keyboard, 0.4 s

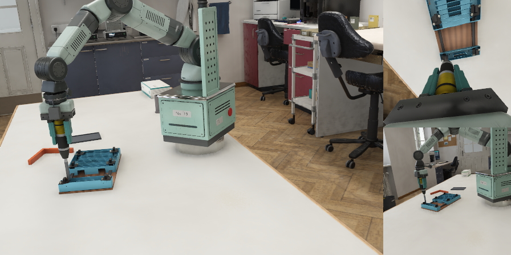R -431 411 1265, 0 100 0, 100 0 6, 34. Camera 1347, -2 30 95, 100 6 0

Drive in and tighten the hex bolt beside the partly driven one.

> x33
